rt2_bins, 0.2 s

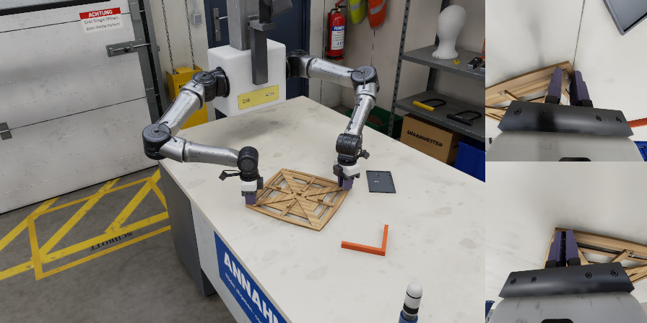R 469 -280 25, -1 1 -100, -81 58 1, 5. L 590 64 26, 0 0 -100, 99 -11 0, 17. Base. Camera 1524 -851 896, -77 40 -51, 49 87 -6

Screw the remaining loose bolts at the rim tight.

0 128 127 128 129 127 112 255 128 128 128 128 128 128 209 128 128 128
